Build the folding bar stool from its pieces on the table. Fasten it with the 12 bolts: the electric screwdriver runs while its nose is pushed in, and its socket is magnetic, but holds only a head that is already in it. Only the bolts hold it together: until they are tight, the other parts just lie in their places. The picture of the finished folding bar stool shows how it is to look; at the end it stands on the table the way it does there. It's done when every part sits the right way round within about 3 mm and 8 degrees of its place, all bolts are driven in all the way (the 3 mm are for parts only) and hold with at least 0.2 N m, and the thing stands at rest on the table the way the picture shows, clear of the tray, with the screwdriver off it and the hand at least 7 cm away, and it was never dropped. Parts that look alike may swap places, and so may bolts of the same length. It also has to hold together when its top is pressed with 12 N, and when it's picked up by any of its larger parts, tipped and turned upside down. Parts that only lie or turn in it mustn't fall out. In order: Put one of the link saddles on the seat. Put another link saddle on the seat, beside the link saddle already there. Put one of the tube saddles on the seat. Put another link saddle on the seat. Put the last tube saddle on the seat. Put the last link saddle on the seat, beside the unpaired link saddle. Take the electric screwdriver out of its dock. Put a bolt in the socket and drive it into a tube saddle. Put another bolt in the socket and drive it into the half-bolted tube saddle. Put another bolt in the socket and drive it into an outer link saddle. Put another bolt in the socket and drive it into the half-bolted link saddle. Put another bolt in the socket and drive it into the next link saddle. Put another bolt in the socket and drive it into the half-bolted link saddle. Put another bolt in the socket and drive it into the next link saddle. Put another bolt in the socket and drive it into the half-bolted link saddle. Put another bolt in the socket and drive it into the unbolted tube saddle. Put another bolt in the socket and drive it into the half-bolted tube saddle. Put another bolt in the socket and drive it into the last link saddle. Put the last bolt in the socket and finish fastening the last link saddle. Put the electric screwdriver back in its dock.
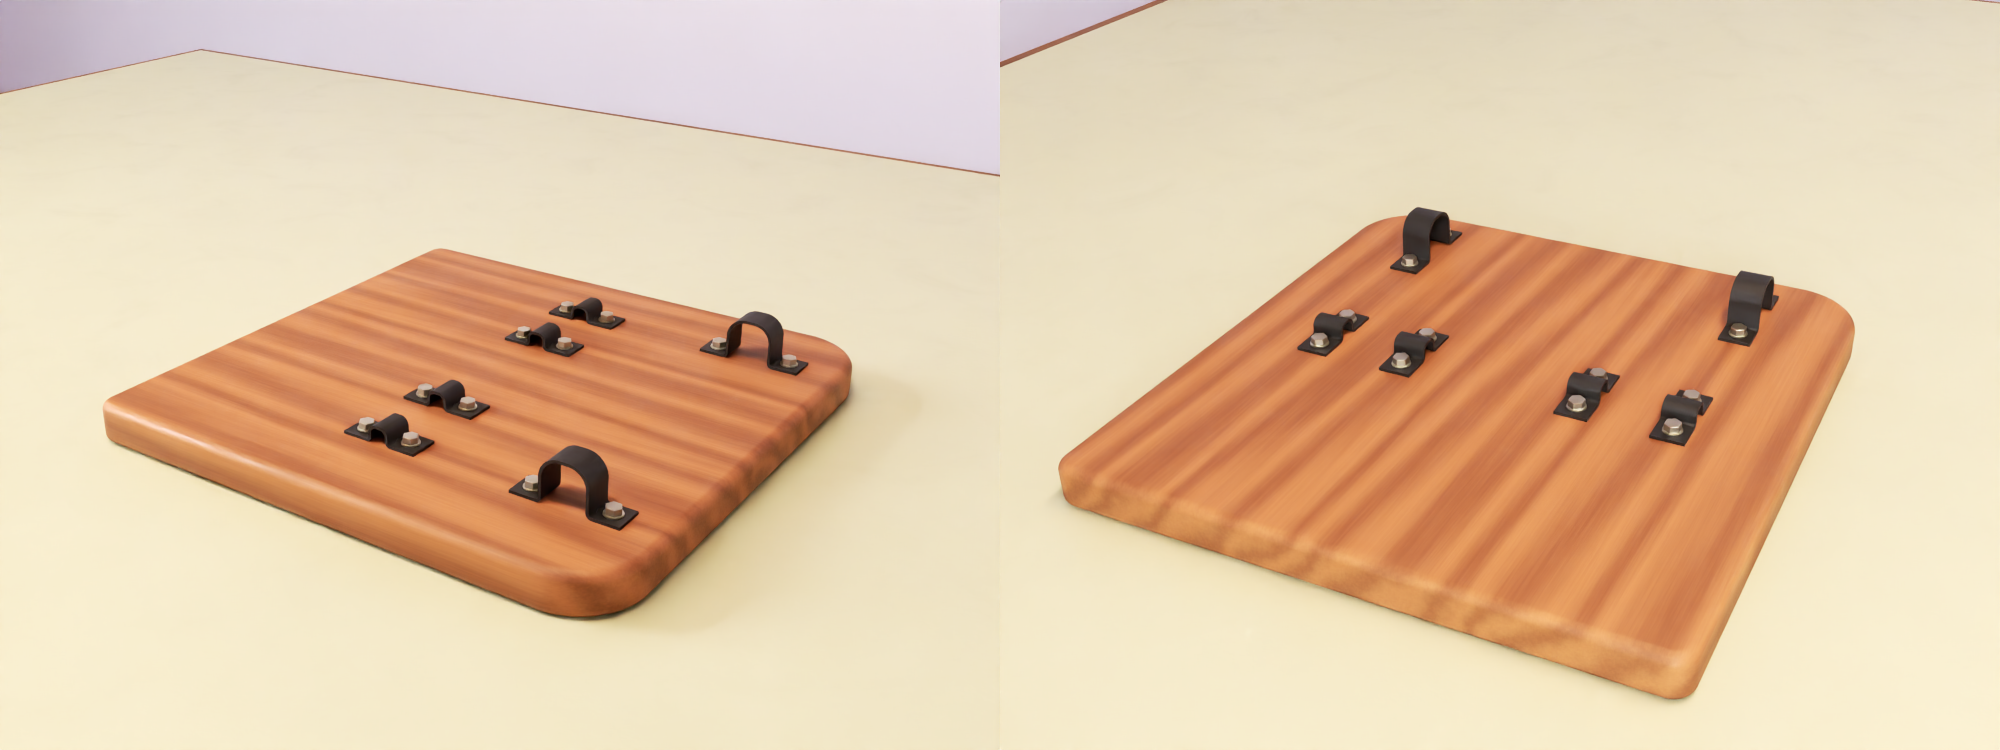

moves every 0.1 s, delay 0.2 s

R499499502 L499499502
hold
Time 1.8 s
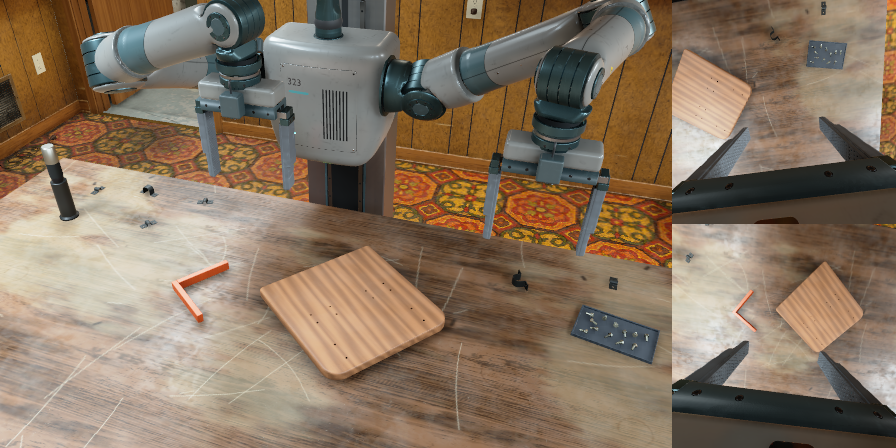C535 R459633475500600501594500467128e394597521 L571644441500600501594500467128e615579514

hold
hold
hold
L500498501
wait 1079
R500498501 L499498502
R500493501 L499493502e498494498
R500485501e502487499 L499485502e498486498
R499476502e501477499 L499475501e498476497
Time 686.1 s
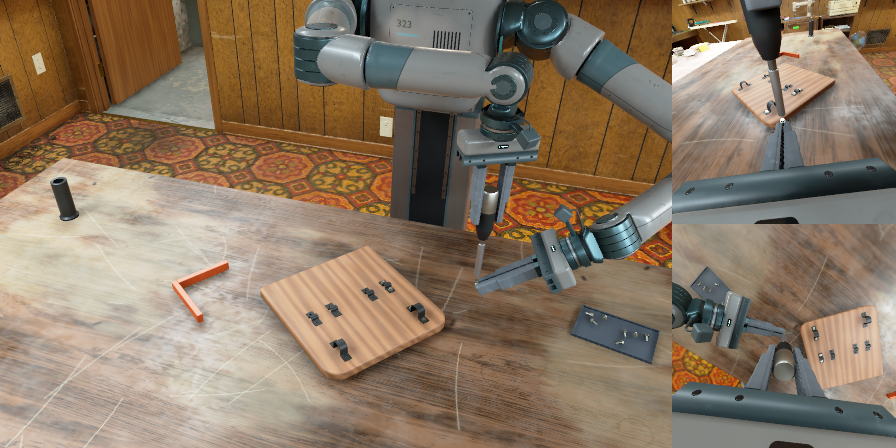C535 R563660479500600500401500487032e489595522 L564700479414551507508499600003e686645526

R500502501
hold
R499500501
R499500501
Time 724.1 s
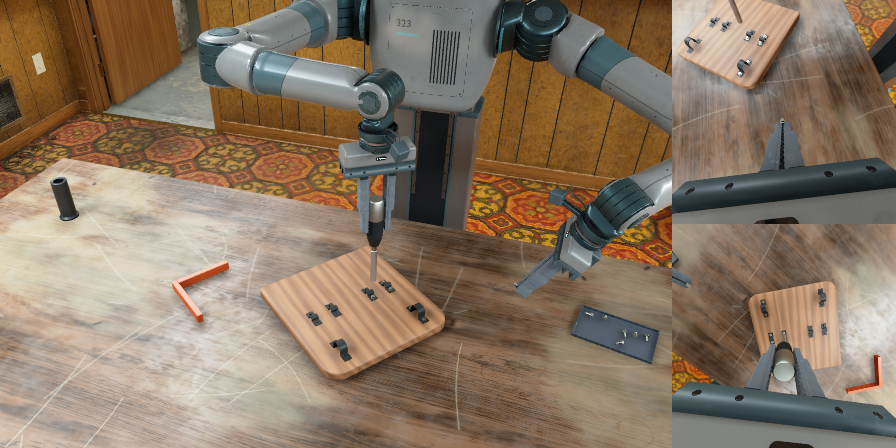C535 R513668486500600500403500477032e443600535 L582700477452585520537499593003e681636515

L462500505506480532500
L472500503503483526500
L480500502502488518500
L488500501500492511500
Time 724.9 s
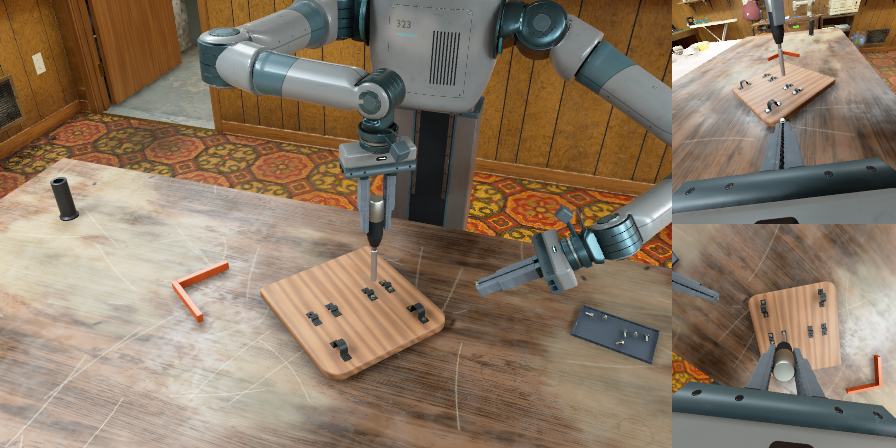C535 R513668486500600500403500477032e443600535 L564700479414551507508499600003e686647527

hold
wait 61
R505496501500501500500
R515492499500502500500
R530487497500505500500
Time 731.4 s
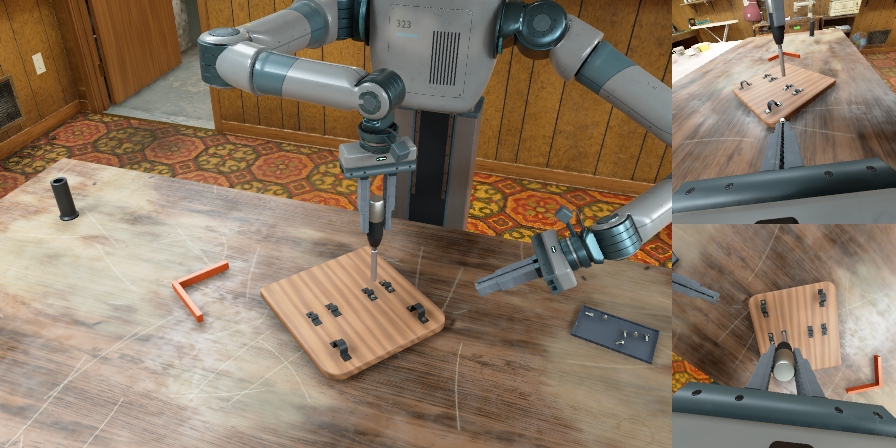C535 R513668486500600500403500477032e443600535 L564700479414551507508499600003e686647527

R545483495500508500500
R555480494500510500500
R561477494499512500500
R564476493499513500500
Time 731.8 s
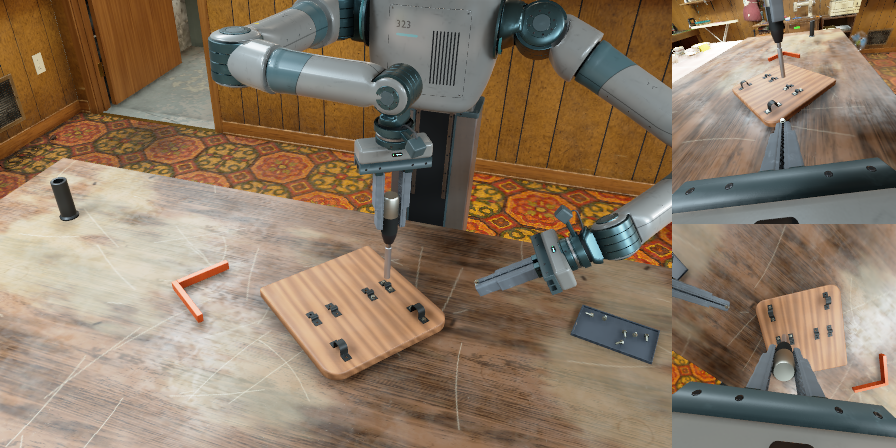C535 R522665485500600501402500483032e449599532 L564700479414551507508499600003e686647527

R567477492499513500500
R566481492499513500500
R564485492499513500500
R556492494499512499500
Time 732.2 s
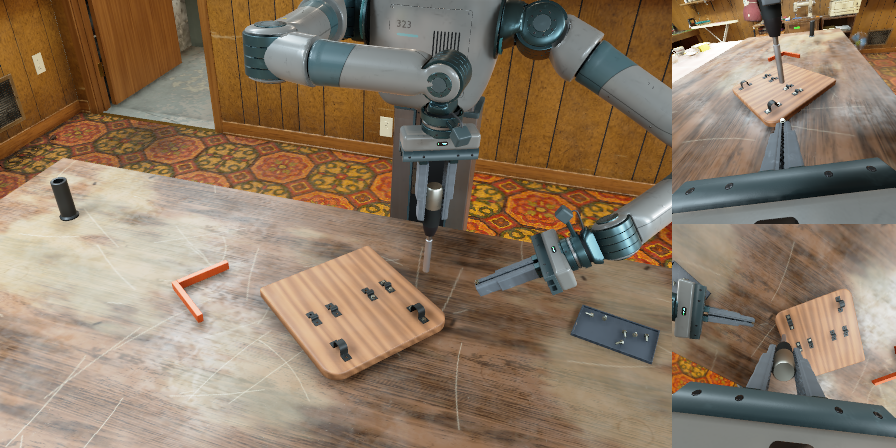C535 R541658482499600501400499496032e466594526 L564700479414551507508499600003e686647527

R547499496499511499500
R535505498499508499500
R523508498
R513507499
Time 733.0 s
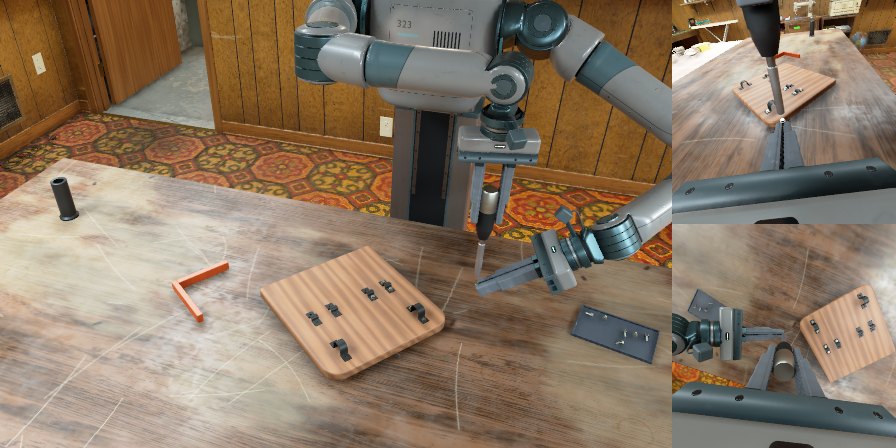C535 R563659479500600500401500511032e489594522 L564700479414551507508499600003e686647527

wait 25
R500501501
R500505501
R500508501
R500508502
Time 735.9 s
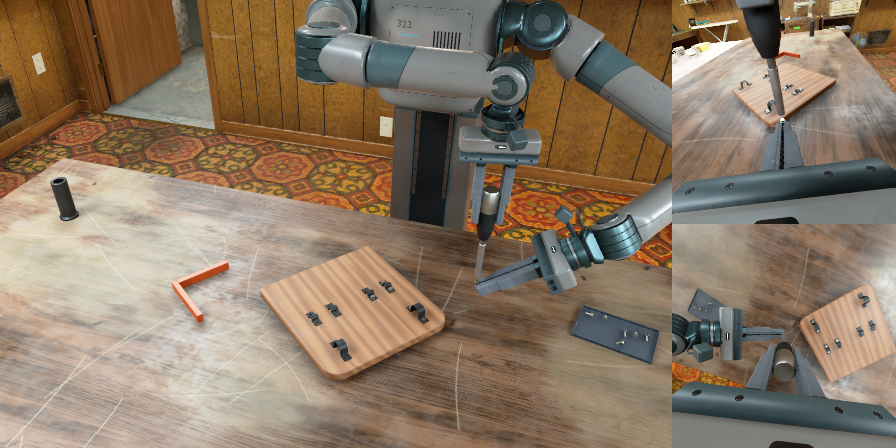C535 R563659479500600500401500511032e489594522 L564700479414551507508499600003e686647527

R499506502
R499504502
hold
R499501502
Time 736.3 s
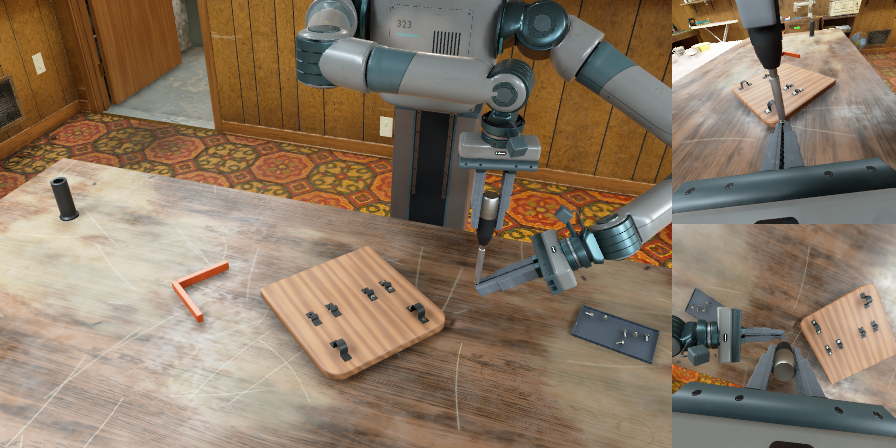C535 R563662479499600500401499511032e490595522 L564700479414551507508499600003e686647527

R500500502
hold
R500500501
hold
R500500501500498500500
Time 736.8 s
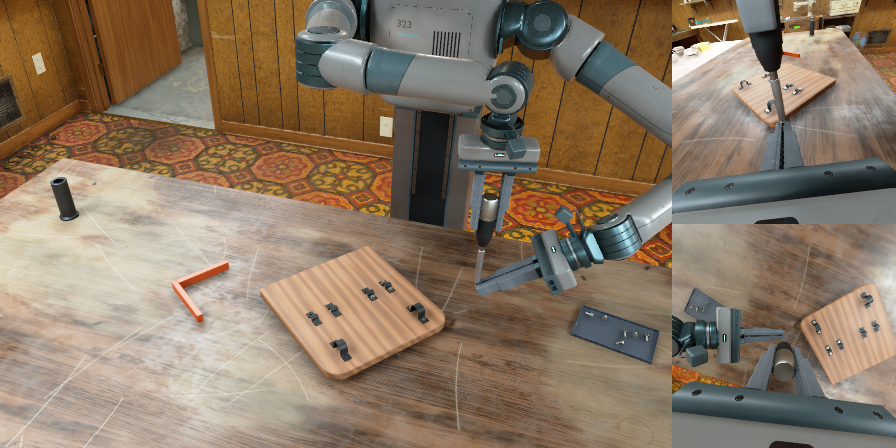C535 R563663479500600500401500511032e489596522 L564700479414551507508499600003e686647527

R499500501500495500500
R499499501500493500500
R499499502500491500500
R500499502500492500500
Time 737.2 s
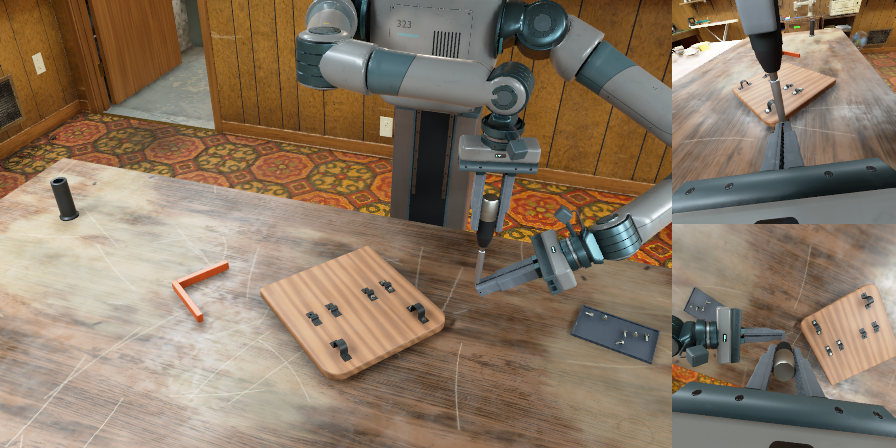C535 R563663478499600500400499510032e490596521 L564700479414551507508499600003e686647527

hold
L500499501
hold
hold
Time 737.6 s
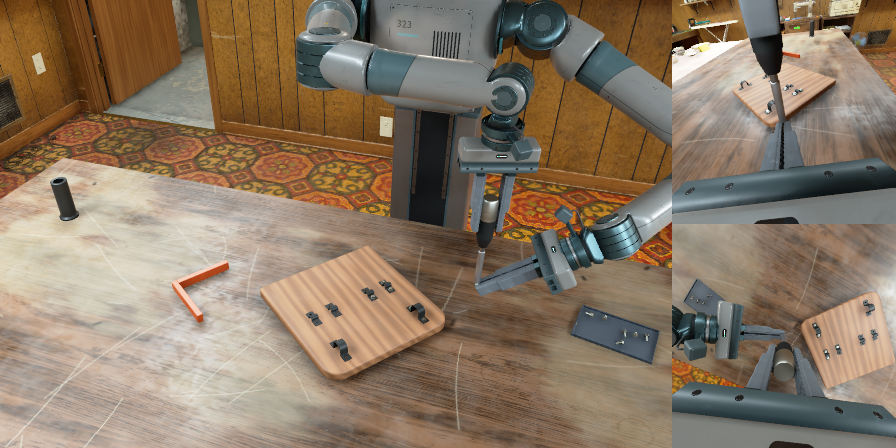C535 R563663479499600500400499502032e490596521 L564700479414551507508499600003e686647527

R499498501
hold
hold
hold
R499498502
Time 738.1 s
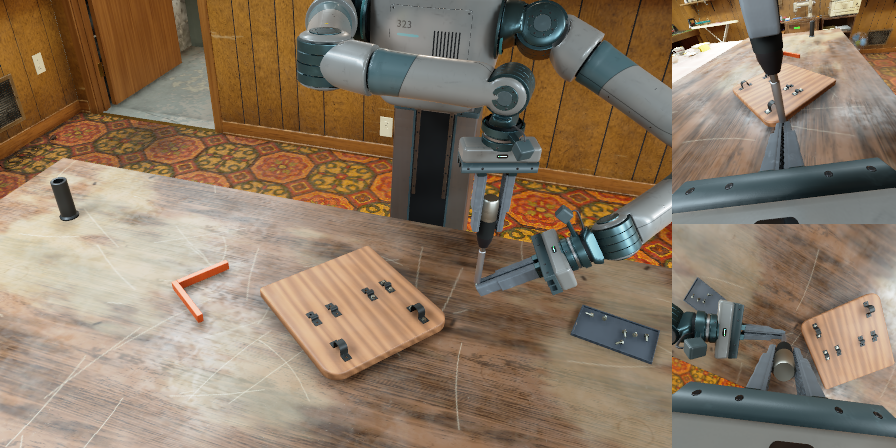C535 R563663478499600500400499501032e490596521 L564700479414551507508499600003e686647527

hold
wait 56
L499499501500500500514
L499499501500500500506
hold
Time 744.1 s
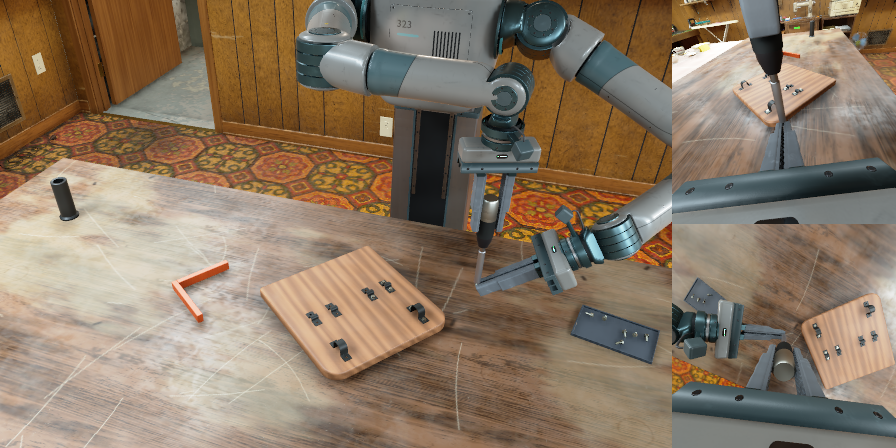C535 R563663478499600500400499501032e490596521 L564700479414551507508499600003e686647527

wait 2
R498492502
R495483503
R483479506
R466481510
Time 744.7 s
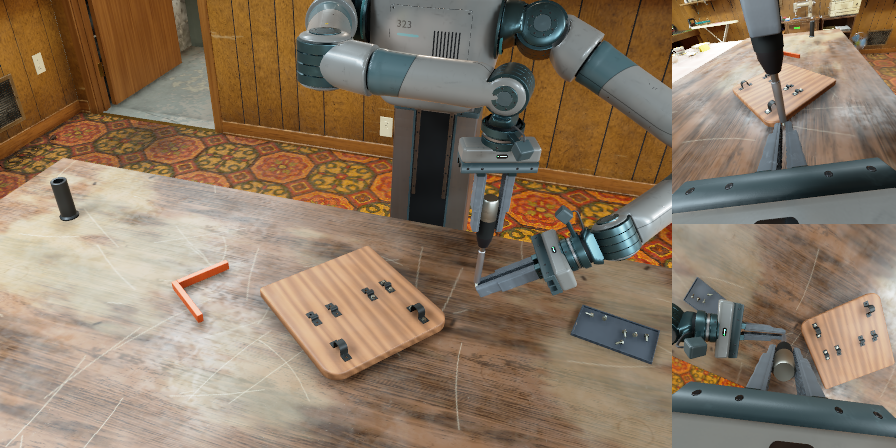C535 R563663479499600501400499501032e490596521 L564700479414551507508499600007e686647527

R449490514 L501499502
R438498516 L503499501
R433504518 L506499501
R432508518 L510498501
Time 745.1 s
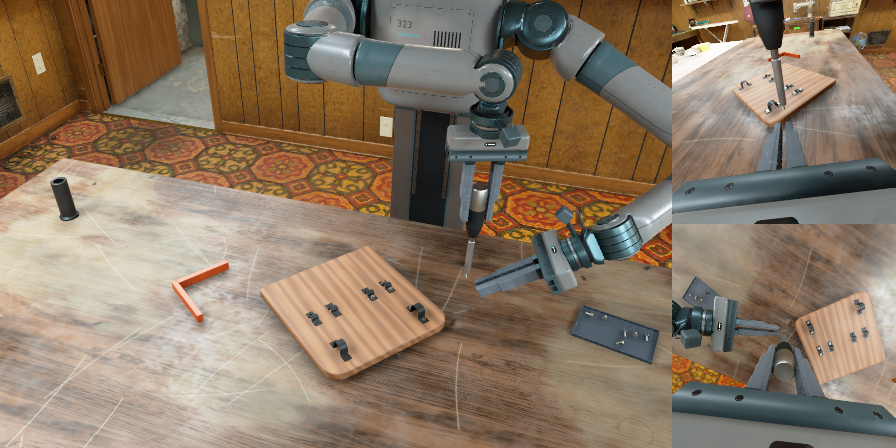C535 R556658480499600500400499501032e482593523 L564700479414551507508499600007e686647527

R433509518 L513498501500502499500
R433510517 L515498500500505498500
R436511517 L516499499499513495500
R439511517e447506523 L519500498498522492500
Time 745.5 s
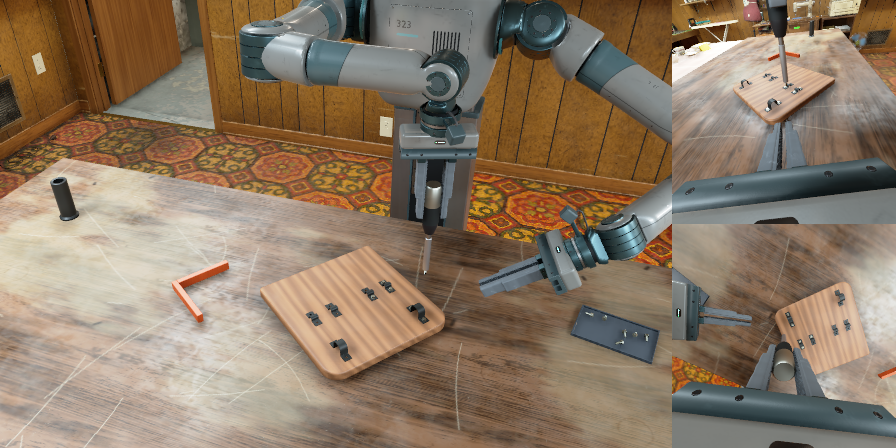C535 R536660485500600500400500501032e462594527 L566700479414551507508499600007e688646528

R448514514 L522500498497530489500
R459516511 L524499498496536487500
R472517508 L526500498494540486500
R482516505 L526500498492541486500
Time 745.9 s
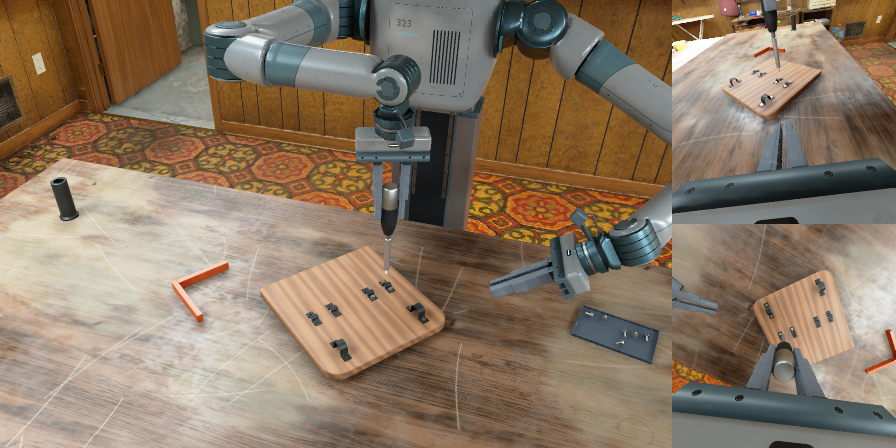C535 R517664490500600500400500501032e445597534 L572700478420556521525500597007e684646524

R490511503 L526500498491542486500
L525501498490542487500
R497501502 L525501499488543488500
L524501499487543489500
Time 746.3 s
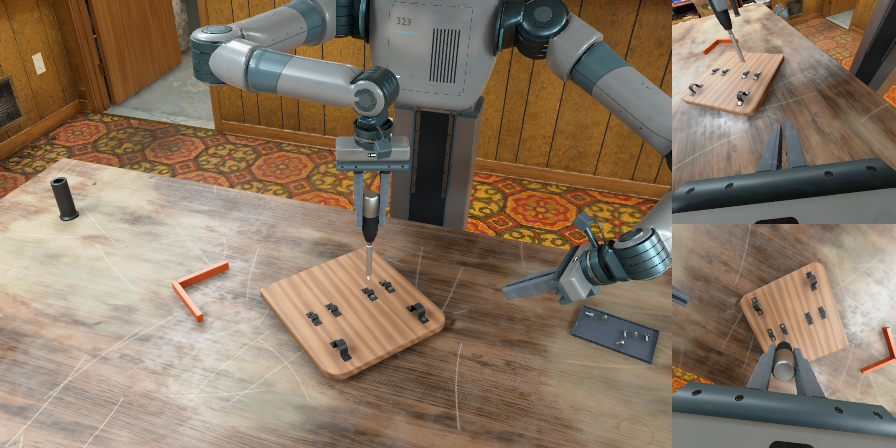C535 R510669492499600501400499501032e439600537 L580701477442568545562500579007e673645512

L524501499486543491500
L523501499485542492500
L523501498484542494500e486484482
L522501499484542496500e493480486
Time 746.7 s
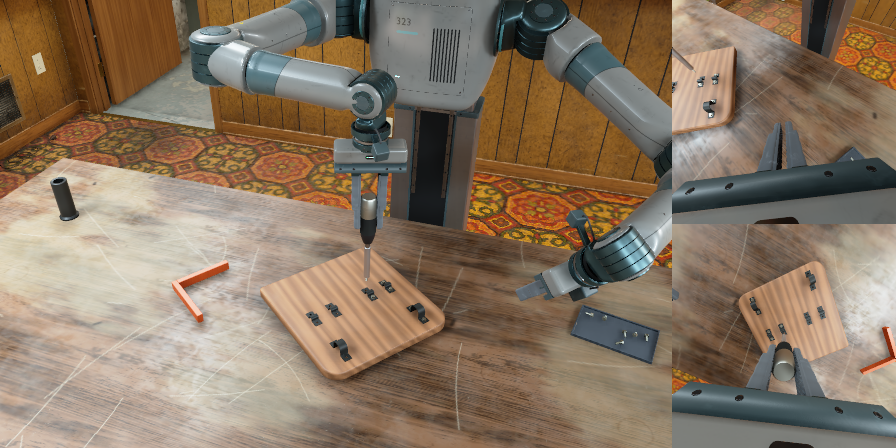C535 R510670492499600500400499501032e438600538 L587701476472579555589500545007e662642503

L523501499484542498500
L523501500484542500500
L523502501485542502500
L522503502485542503500
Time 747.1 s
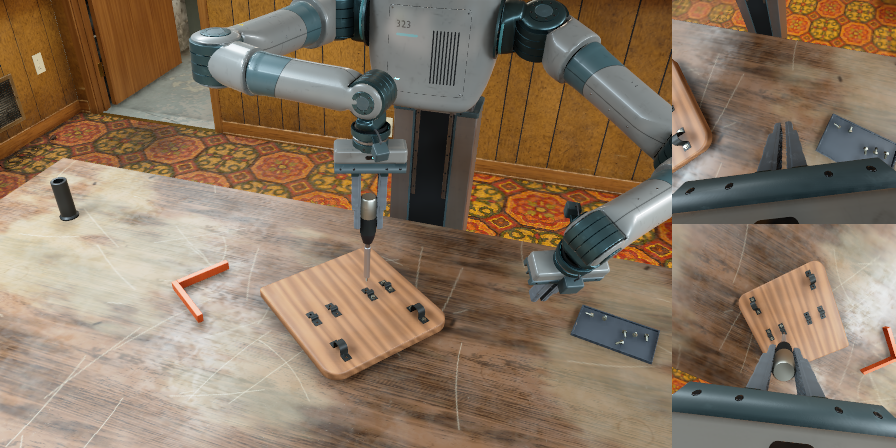C535 R510670492499600501400499501032e438601538 L594702475499588547600500502007e660637499

L521502502485542505500
L521502502486541506500
L521502503487541508500
L521502503488541510500
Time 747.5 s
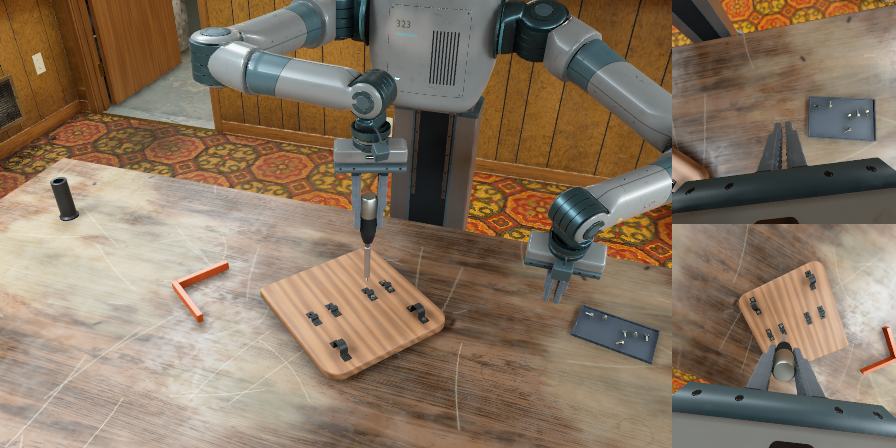C535 R510670492499600501400499501032e438601538 L600703475512594532594500465007e664634501

L520503504489542511500
L519503505490542513500
L517504506491542513500
L516505506493541514500
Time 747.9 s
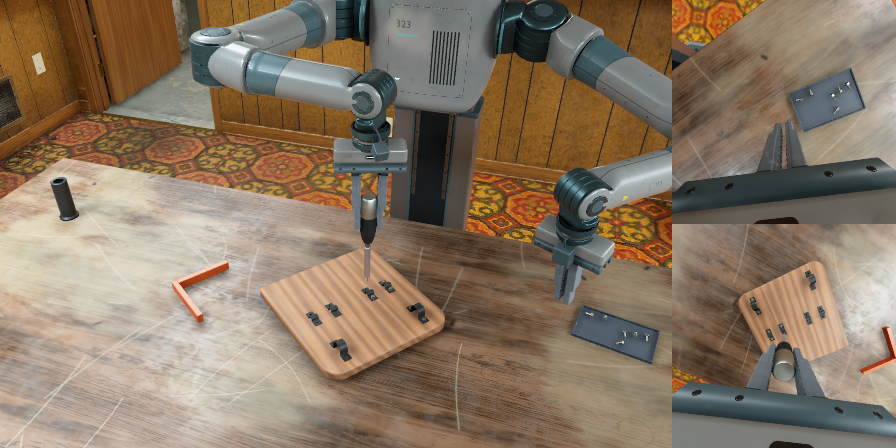C535 R510670492499600501400499501032e438601538 L607704475512599511566500425007e675632508

L515506505495541515500
L515507505496541515500
L514507505498542516500
L512507505499542516500
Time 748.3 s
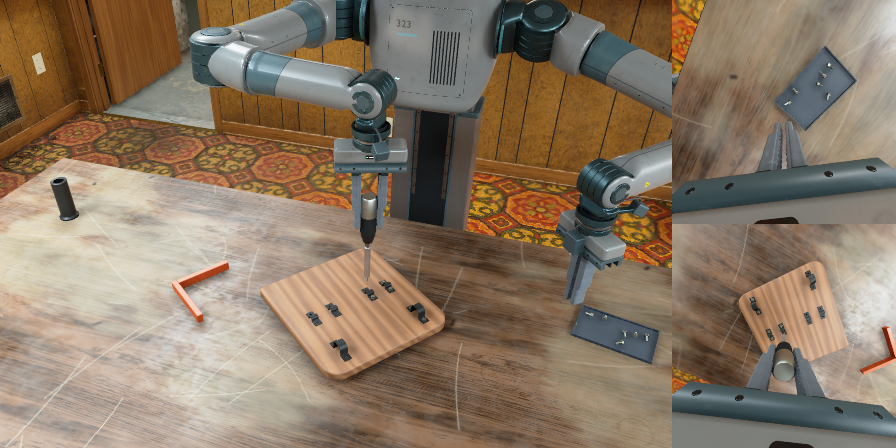C535 R510670492499600500400499501032e438601538 L612706477500600501528501404007e687628518

L510507504501542516500
L509506504502541516500
L508506504504541516500
L508505505506541515500
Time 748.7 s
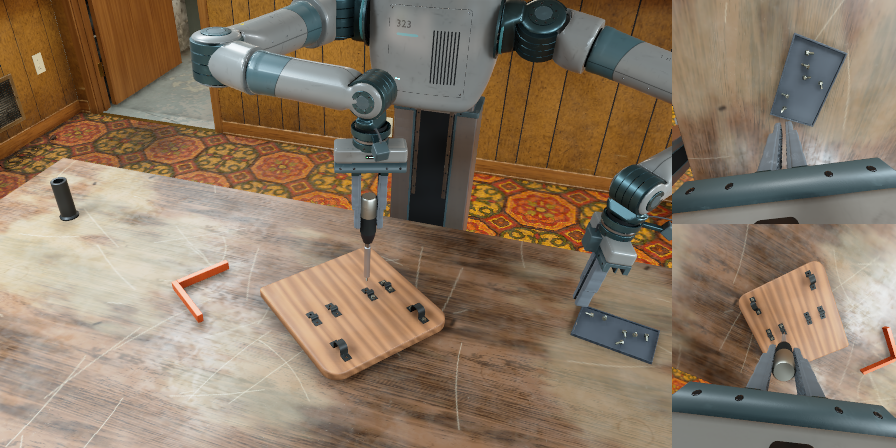C535 R510670492499600500400499501032e438601538 L616709478484599504485501401007e694624526

L506504504506538513500
L505503503506533511500
L504502502505524508500
L503501502
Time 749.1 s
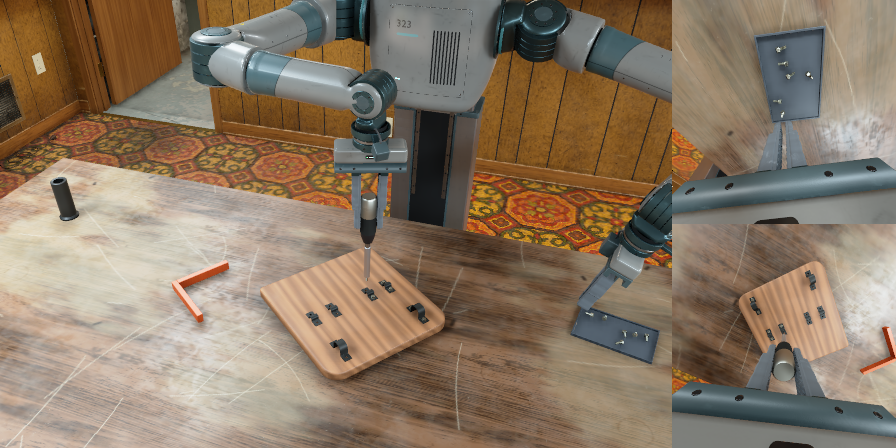C535 R510670492499600500400499501032e438601538 L619711479473594519445501416007e694625526

L502501502502507502500
L501500502
hold
hold
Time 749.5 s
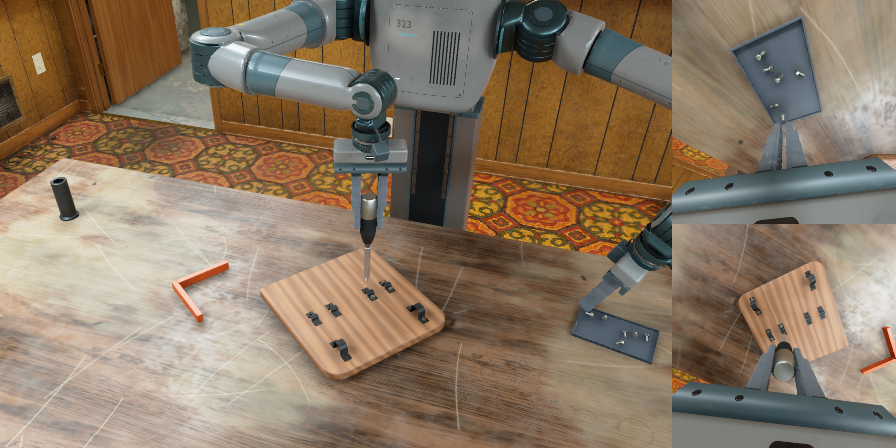C535 R510670492499600501400499501032e438601538 L620712479471591529429500429007e692628524

hold
hold
hold
hold
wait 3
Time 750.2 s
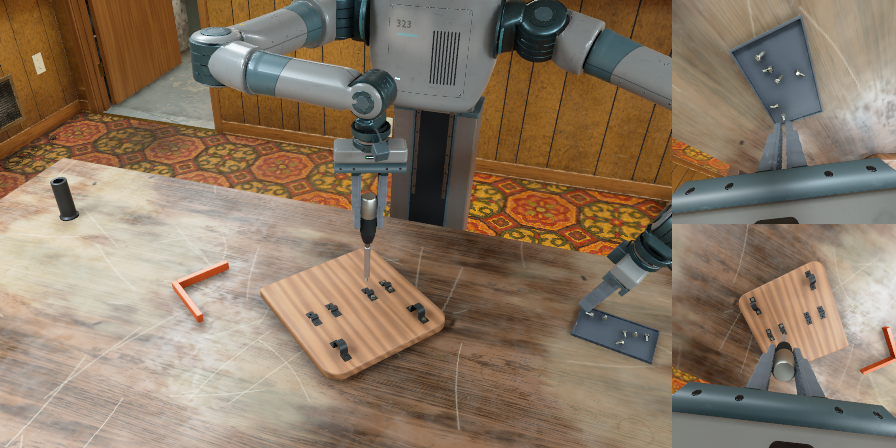C535 R510670492499600500400499501032e438601538 L620712479471591530429500430007e691628524

hold
hold
hold
hold
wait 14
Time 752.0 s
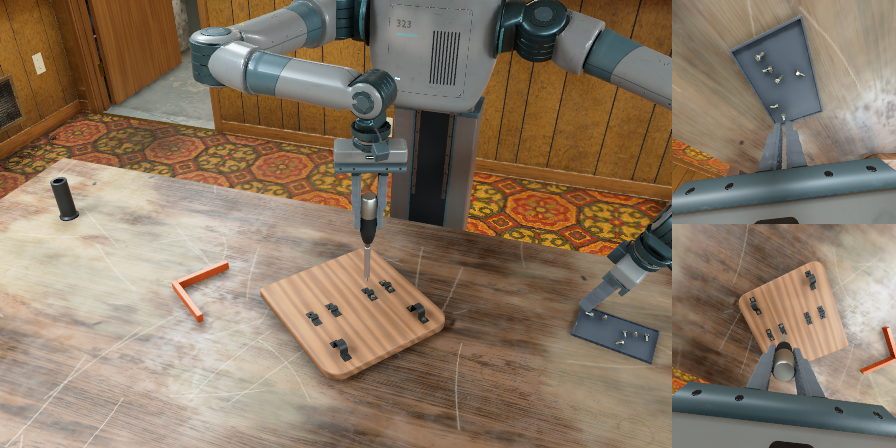C535 R510670492499600500400499501032e438601538 L620712479471591530429500430007e691628524

hold
hold
hold
hold
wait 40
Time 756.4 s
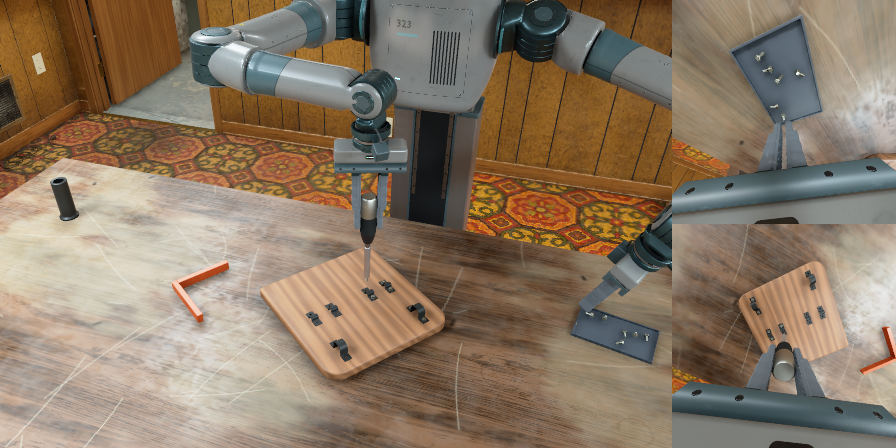C535 R510670492499600501400499501032e438601538 L620712479471591530429500430007e691628524

hold
hold
hold
hold
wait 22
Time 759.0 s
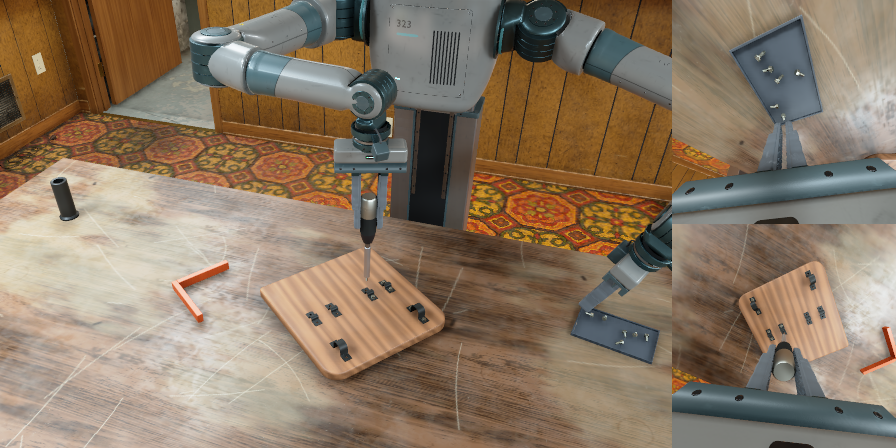C535 R510670492499600501400499501032e438601538 L620712479471591530429500430007e691628524

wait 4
R499502501 L500501501
R499508501 L500504501
R499512501 L499507500
R499514501 L498508500
R499512501 L498507500
R499510501 L499505500
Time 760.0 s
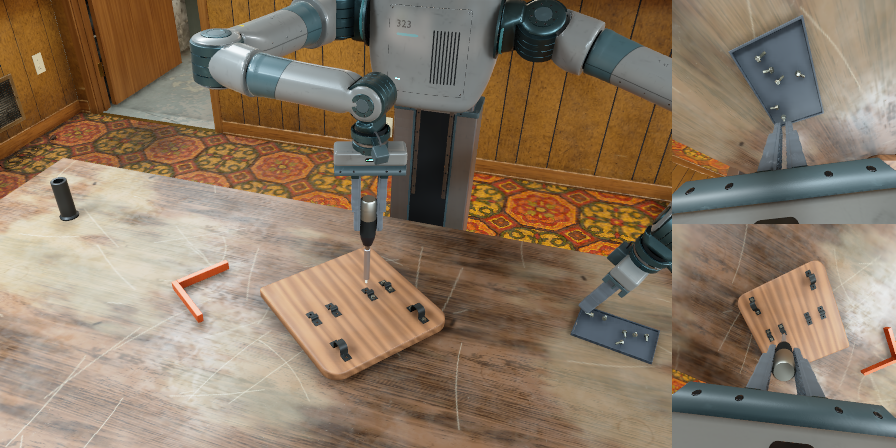C535 R510672492499600500400499501032e438602538 L620713479471591530429500430007e691628524

R499506501
R500503501 L499501501
R500501501
hold
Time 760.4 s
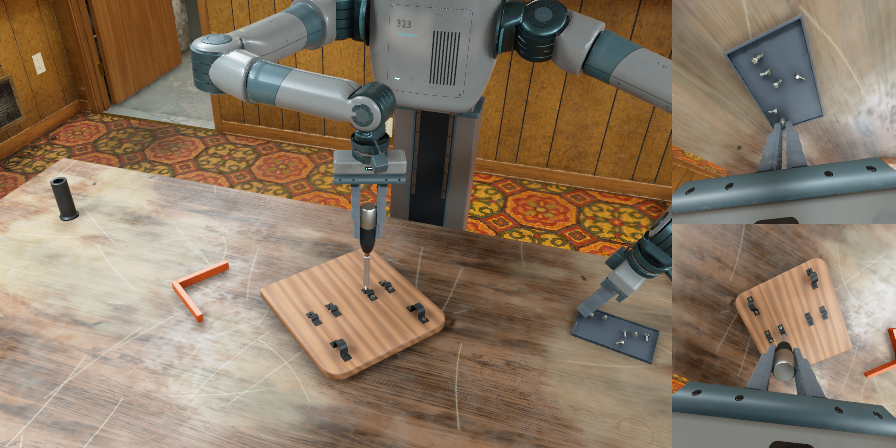C535 R510675492499600501400499501032e438604538 L620715479471591530429500430007e691630523

L500499501500500500493
R499499502
R499499502
R499500502
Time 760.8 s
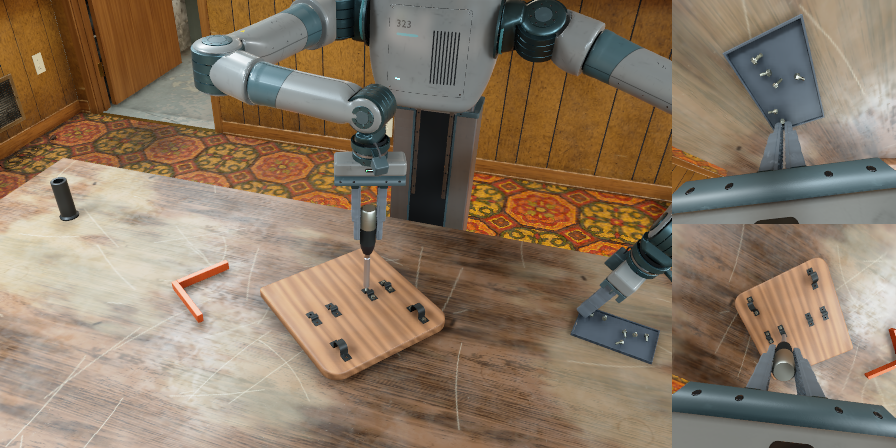C535 R510676492499600500400499501032e438605537 L620716479471591530429500430002e690630523

hold
hold
R499500502
hold
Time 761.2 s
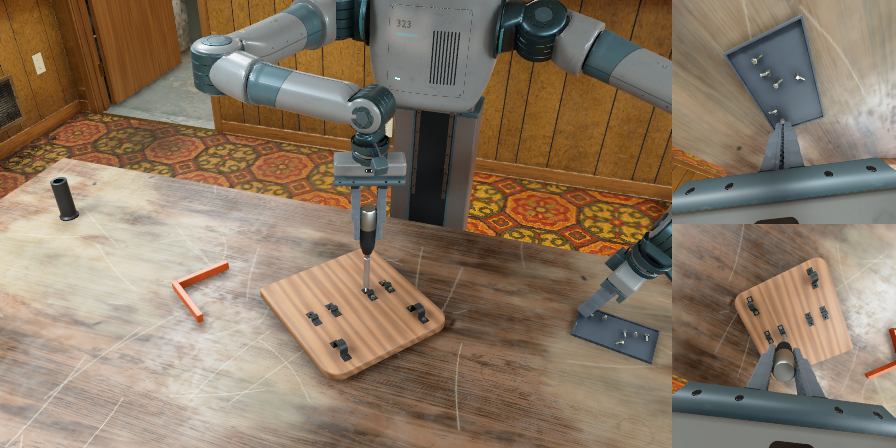C535 R510677492499600500400499501032e438605538 L620716479471591530429500430003e690630523

hold
hold
hold
hold
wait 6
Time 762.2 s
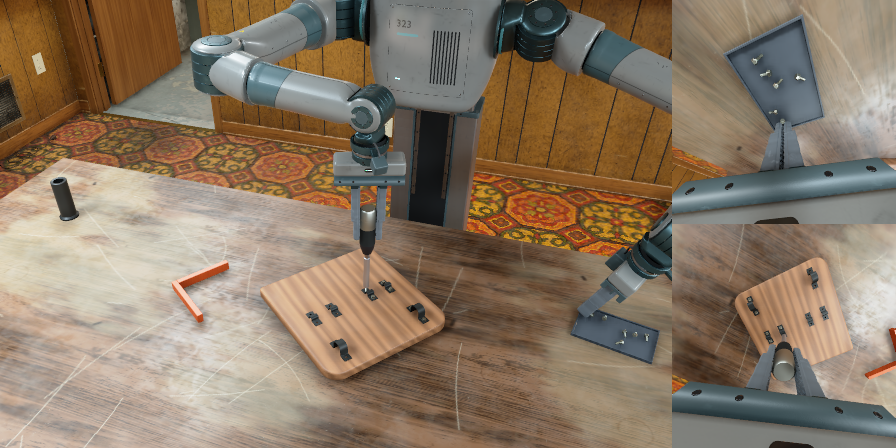C535 R510677492500600500400500501032e438605538 L620716479471591530429500430003e690630523

hold
hold
hold
hold
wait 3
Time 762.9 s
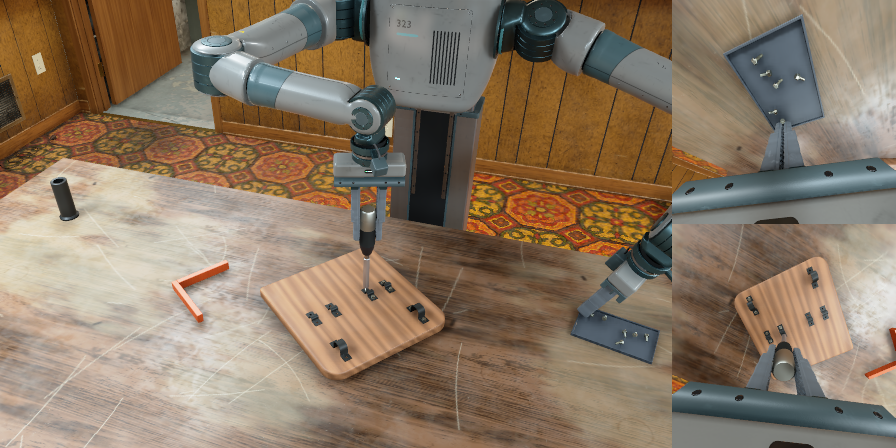C535 R509677492499600500400499501032e438605538 L620716479471591530429500430003e690630523

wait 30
R500497501
R500496501
hold
R500497502
hold
hold
R499499502
